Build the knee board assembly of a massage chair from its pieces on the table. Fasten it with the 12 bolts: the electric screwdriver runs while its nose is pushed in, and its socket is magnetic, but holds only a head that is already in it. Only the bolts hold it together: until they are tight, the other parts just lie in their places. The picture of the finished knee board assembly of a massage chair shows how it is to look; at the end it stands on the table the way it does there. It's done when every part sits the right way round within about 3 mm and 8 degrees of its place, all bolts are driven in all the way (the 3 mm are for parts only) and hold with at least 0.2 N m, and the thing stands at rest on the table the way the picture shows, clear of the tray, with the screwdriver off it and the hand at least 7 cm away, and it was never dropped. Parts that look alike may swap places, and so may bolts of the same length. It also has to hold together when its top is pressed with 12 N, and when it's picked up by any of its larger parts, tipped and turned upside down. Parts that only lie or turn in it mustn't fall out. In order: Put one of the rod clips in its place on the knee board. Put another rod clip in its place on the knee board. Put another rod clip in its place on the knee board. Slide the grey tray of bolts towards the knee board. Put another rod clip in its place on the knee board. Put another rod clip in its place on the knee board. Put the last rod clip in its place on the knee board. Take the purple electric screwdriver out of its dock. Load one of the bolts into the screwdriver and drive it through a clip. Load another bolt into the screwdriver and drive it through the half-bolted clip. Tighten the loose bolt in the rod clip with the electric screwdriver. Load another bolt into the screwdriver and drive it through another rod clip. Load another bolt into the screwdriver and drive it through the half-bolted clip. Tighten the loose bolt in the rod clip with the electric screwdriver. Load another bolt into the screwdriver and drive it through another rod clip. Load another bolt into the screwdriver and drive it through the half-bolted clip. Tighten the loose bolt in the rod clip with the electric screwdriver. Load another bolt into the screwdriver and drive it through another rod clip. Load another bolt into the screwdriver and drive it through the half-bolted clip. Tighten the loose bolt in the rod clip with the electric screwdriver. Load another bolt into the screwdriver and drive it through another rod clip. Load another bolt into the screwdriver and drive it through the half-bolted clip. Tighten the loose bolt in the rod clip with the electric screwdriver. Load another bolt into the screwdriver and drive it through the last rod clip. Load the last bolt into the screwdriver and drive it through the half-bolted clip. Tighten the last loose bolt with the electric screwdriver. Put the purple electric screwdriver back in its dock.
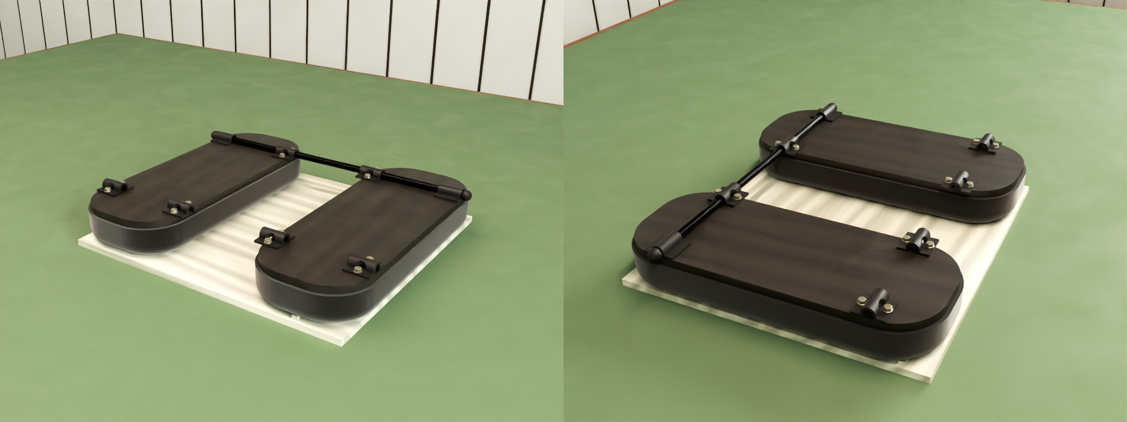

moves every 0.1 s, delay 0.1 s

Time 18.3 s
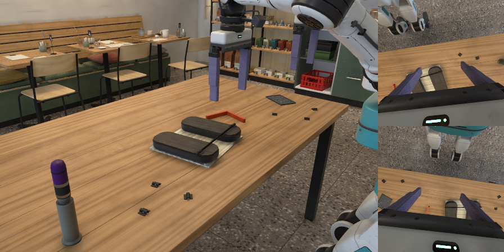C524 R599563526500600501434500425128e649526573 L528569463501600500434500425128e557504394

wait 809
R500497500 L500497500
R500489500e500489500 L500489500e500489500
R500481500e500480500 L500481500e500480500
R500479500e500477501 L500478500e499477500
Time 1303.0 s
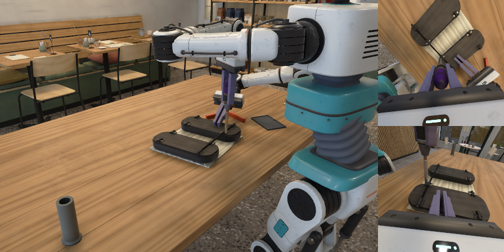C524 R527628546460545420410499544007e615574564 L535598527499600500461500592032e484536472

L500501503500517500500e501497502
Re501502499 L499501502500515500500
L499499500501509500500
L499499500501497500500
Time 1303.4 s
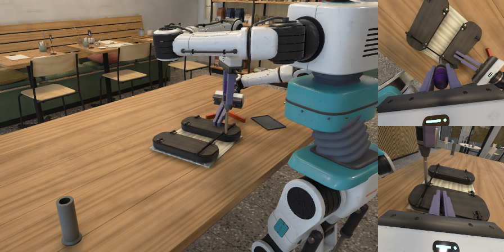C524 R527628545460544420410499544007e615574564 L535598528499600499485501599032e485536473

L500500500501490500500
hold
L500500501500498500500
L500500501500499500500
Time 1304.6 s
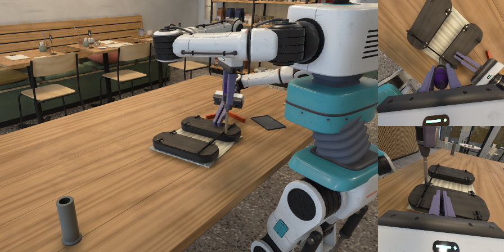C524 R527628546460545420410499544007e615574564 L535598527499600499476500597032e485536473

hold
hold
hold
hold
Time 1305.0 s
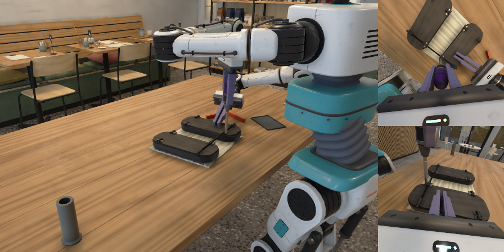C524 R527628546460545420410499544007e615574564 L535598527499600499476500597032e485536473

L499502500
L499503500
L499504500
L500505501
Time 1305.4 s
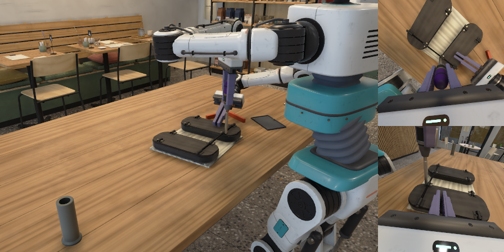C524 R527628546460545420410499544007e615574564 L535598527499600500476500597032e485537473

hold
hold
L499504500
hold
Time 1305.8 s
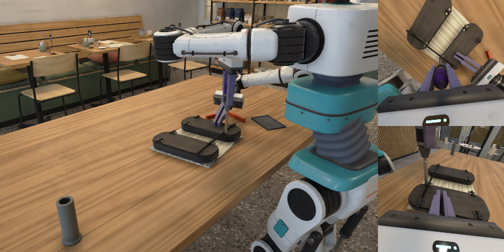C524 R527628546460545420410499544007e615574564 L535599527498600499476500597032e485537473

hold
hold
hold
L499504501
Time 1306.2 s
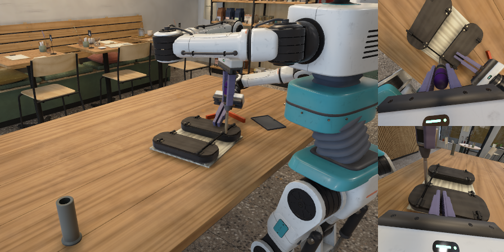C524 R527628546460545420410499544007e615574564 L535599527499600499476500597032e485537473

hold
hold
L500504500
hold
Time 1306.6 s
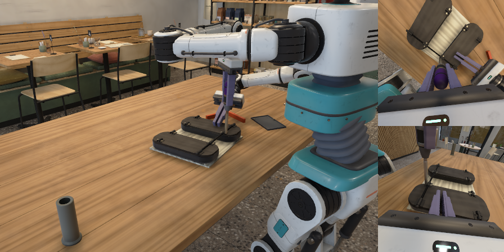C524 R527628546460545420410499544007e615574564 L535599527499600499476500597032e485537473

hold
L499504501
L499505501
hold
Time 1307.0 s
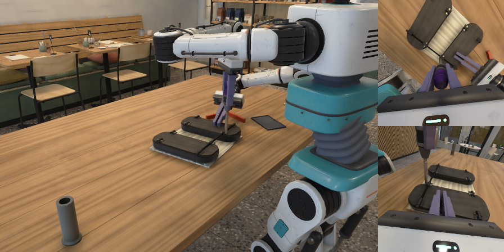C524 R527628546460545420410499544007e615574564 L535599527499600499475500597032e485537473

hold
hold
hold
L500504500
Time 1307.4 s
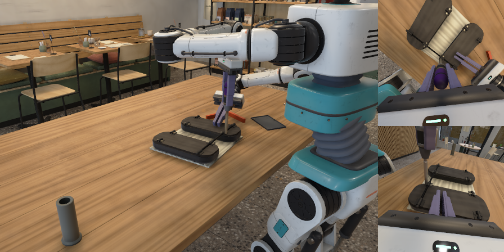C524 R527628546460545420410499544007e615574564 L535599527499600499476500597032e485537473

hold
hold
hold
hold
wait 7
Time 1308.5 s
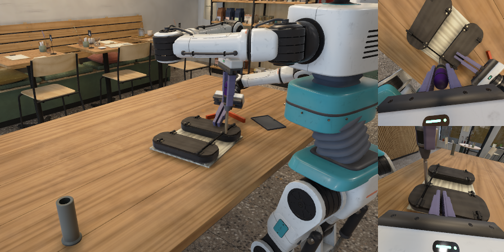C524 R527628546460545420410499544007e615574564 L535599527498600499476500597032e485537473

hold
hold
hold
hold
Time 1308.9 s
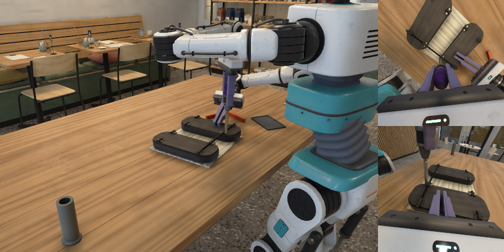C524 R527628546460545420410499544007e615574564 L535599527498600499476500597032e485537473

hold
hold
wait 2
L500500500e499496499
Re501501500 L500495500
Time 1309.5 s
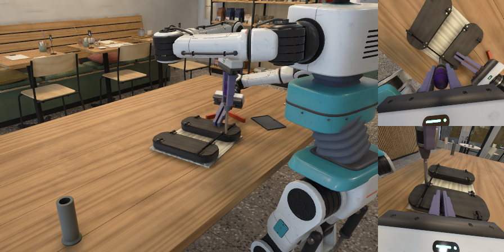C524 R527628546460545420410499544007e615574564 L535599527498600499476500597032e485537473

L501490501
L501485502
L502486502
L503491502
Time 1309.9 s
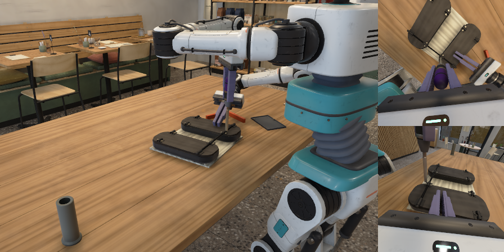C524 R527628546460545420410499544007e615574564 L536594528499600500476500597032e485533474

L502495502
hold
hold
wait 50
R502503500501500498493
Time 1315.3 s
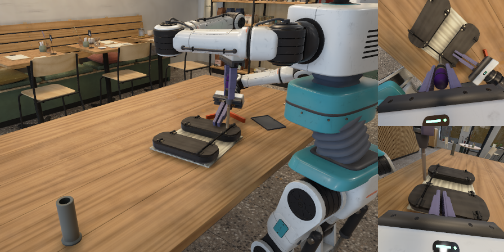C524 R527628546460545420410499544007e615574564 L536593528499600500476500597032e485533475

R502495500
R505484503
R512472508503501499500
R522471513506503497500
